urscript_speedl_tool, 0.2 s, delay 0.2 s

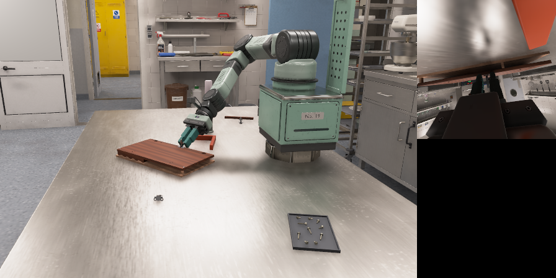R -86 401 1279, -50 57 -66, 79 -1 -61, 17. Camera 443, 0 29 96, 100 0 0

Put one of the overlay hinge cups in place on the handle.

speedl(in_tool([0.008, 0.000, 0.002, 0.00, 0.00, 0.00]), a=5)
rq_move(228)
